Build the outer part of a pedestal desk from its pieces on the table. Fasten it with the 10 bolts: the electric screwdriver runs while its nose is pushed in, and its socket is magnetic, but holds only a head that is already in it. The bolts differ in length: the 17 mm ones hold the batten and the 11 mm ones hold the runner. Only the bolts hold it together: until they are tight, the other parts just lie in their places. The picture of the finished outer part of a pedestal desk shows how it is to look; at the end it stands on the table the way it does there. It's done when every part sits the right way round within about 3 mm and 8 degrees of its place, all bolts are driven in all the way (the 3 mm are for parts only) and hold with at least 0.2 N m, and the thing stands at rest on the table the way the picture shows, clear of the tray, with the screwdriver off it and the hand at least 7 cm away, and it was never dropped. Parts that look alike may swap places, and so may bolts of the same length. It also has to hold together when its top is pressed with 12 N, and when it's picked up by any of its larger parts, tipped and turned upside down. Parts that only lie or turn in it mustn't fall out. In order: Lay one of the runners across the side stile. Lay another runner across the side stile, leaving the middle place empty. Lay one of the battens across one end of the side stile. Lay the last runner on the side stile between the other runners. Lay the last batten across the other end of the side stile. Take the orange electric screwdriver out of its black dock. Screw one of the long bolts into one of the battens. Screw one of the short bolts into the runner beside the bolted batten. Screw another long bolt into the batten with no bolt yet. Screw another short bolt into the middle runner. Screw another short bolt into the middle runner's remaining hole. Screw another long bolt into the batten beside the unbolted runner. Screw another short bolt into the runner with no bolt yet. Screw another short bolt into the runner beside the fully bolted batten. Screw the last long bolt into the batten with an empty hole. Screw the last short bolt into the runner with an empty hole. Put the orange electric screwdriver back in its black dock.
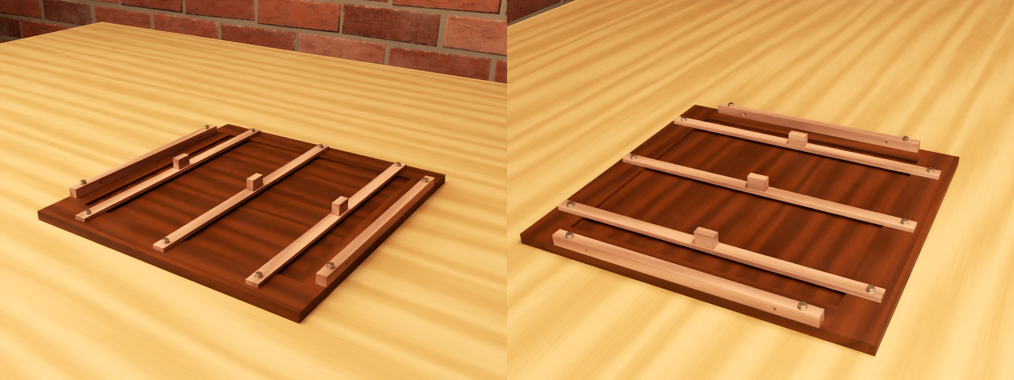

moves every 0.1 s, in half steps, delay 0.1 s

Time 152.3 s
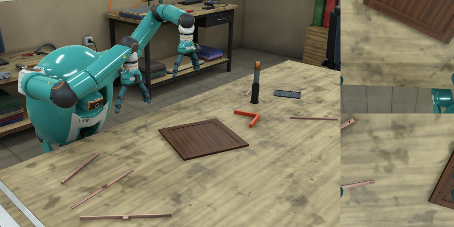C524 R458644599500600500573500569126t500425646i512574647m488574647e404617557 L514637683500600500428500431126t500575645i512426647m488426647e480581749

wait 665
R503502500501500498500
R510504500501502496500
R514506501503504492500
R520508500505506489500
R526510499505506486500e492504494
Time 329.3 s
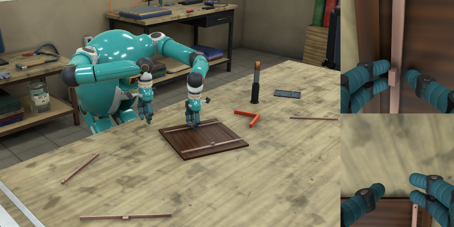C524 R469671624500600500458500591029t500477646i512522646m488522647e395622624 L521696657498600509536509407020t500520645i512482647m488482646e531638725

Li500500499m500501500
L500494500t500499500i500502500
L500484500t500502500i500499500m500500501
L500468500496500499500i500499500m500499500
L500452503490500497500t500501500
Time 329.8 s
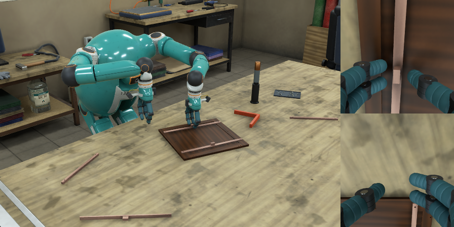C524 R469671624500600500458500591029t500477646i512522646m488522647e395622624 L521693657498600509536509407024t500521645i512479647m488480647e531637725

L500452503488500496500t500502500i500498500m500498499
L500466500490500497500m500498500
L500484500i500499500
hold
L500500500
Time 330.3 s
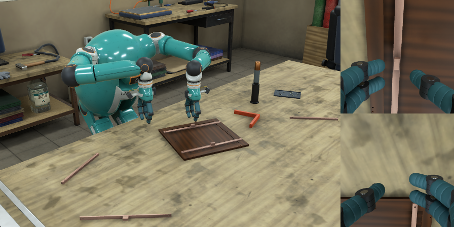C524 R469671624500600500458500591029t500477646i512522646m488522647e395622624 L522684657500600501537501407029t500524645i512478647m488478647e535633730

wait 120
L500502500
L500510500
L500520500
L499532502
L499538502
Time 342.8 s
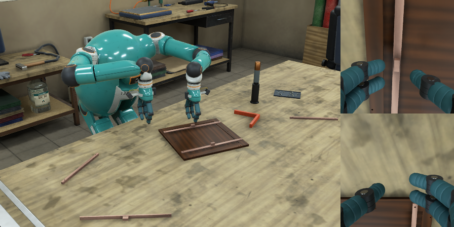C524 R469671624500600500458500591029t500477646i512522646m488522647e395622624 L522687657500600501537501407029t500524645i512478646m488478647e535634730

L499532502
L502522501
L503516500
L503512500
hold
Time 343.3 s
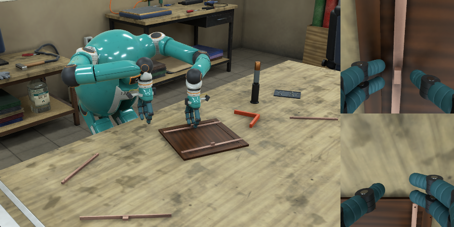C524 R469671624500600500458500591029t500477646i512522646m488522647e395622624 L522694657500600501537501407029t500524645i512478646m488478647e535638730

L500502500
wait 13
L497498500t500496500i500505500m500505500
hold
Lt500496500m500505500
Lt500496500i500505500m500505500
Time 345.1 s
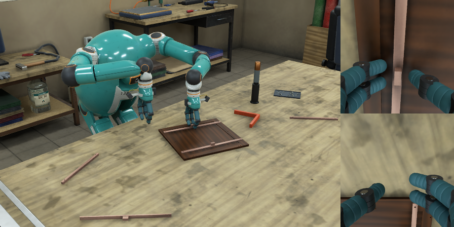C524 R469671624500600500458500591029t500477646i512522646m488522647e395622624 L521695657500600501537501407024t500521645i512481647m488480647e535638730

Lt500496500
Lt500499500i500501500m500501500
Lt500495499i500504499m500504499
Lt500490496i500508497m500509497
Lm500508497
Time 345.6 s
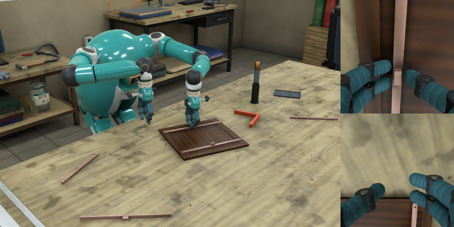C524 R469671624500600500458500591029t500477646i512522646m488522647e395622624 L521695657500600501537501407013t500516645i512486646m488486646e535638730

Lt500488495i500510496m500510496
Lt500490496i500508497m500509497
hold
Li500508497
Lt500491496i500509497m500509496
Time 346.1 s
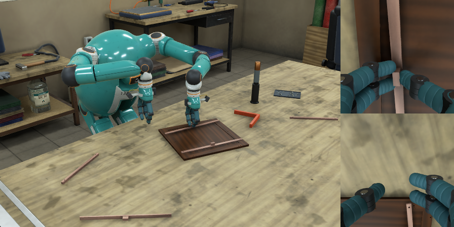C524 R469671624500600500458500591029t500477646i512522646m488522647e395622624 L521695657500600501537501407002t500510643i512490645m488491645e535638730

hold
Lt500490496
hold
Lm500509497
hold
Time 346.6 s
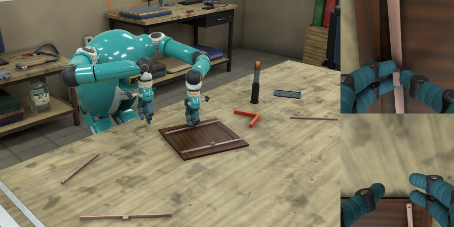C524 R469671624500600500458500591029t500477646i512522646m488522647e395622624 L521695657500600501537501407002t500510643i512491645m488491645e535638730

hold
Li500510496m500510496
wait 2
Lt500489496
hold
Lt500489495
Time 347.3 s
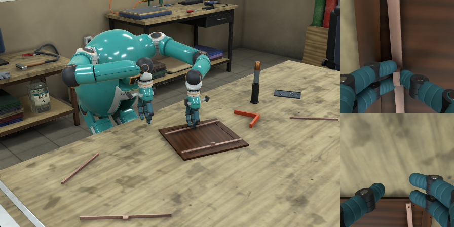C524 R469671624500600500458500591029t500477646i512522646m488522647e395622624 L521695657500600501537501407002t500510643i512491645m488491646e535638730

hold
L501494498
L501488498
L498478499
L500474500
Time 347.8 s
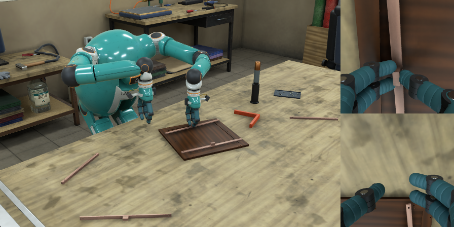C524 R469671624500600500458500591029t500477646i512522646m488522647e395622624 L521694657500600501537501407001t500510643i512491645m488491646e535637730

L501478498498498499500
L501486498
L500494500500498500500
hold
L500500500
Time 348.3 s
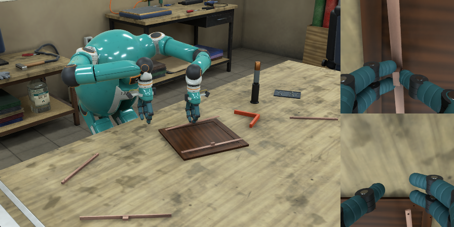C524 R469671624500600500458500591029t500477646i512522646m488522647e395622624 L522689657500600500538500407001t500510643i512491645m488491646e535635730

hold
hold
L500500500
hold
hold
hold
hold
hold
hold
hold
hold
hold
hold
hold
hold
hold
hold
hold
hold
hold
hold
hold
hold
hold
Lm500511495
hold
hold
hold
hold
hold
hold
hold
hold
hold
hold
hold
hold
hold
hold
hold
hold
hold
hold
Li500511495
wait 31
L500502500502502501500
L498504499503502502500
L500508497505504504500
L501514498509508504500
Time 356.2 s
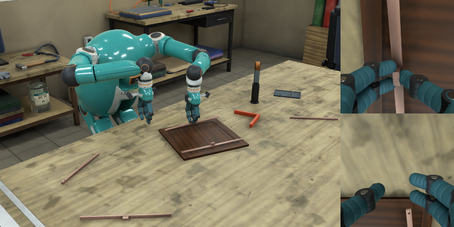C524 R469671624500600500458500591029t500477646i512522646m488522647e395622624 L521689657499600502537502407001t500510643i512491645m488491646e535635729

L503516500511512505500
L503516500511512505500
L501514498509508504500
L500512500505504504500
L500508500502502501500t500490495
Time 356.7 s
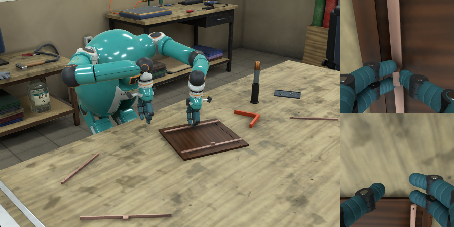C524 R469671624500600500458500591029t500477646i512522646m488522647e395622624 L522693656495599511529512405001t500510643i512491645m488491646e530636725

L500508500
hold
L502502501
hold
hold
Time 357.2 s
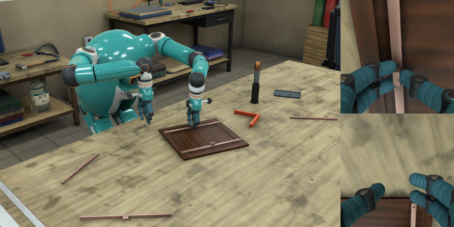C524 R469671624500600500458500591029t500477646i512522646m488522647e395622624 L522695657495599512528513405001t500510643i512491645m488491646e529637724

Lt500490496
hold
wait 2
L500502500
L497502500
L497502500
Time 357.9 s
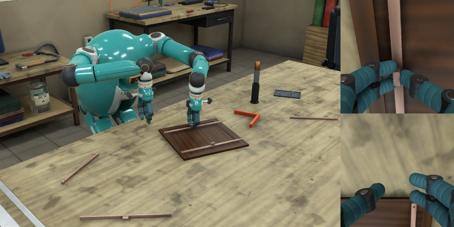C524 R469671624500600500458500591029t500477646i512522646m488522647e395622624 L522695657495599512528513405001t500510644i512491645m488491646e530637724

L498502499
hold
L501502498
hold
L503500500500502500500
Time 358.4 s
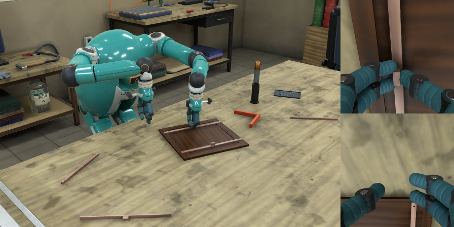C524 R469671624500600500458500591029t500477646i512522646m488522647e395622624 L522695656495599512528513405002t500510644i512491645m488491646e529637724

L504500501
L503502502
L502502501500498500500t500489495i500510496m500509496
L500500500m500508497
L498500499
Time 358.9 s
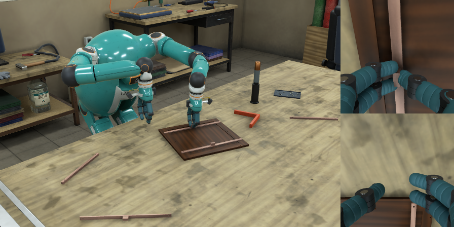C524 R469671624500600500458500591029t500477646i512522646m488522647e395622624 L522695657494599512528513405000t500507643i512493645m488494645e530637724

hold
L500502500
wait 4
Le502492501
Li500509496
hold
